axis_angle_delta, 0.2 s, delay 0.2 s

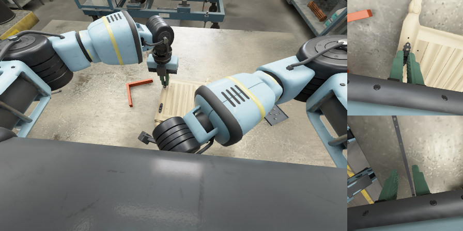R 257 8 813, 0 0 -100, 100 -4 0, 27. L 576 81 824, -1 -2 -100, -5 -100 2, 9. Base. Head 5 63. Camera 191 6 1251, 46 4 -89, 10 -100 0

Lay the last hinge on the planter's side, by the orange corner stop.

right position: 0.0 0.0 0.0; rotation: 1.00 0.09 0.00 0.5; gripper: 2.4
left position: 0.0 0.0 0.0; gripper: 0.6
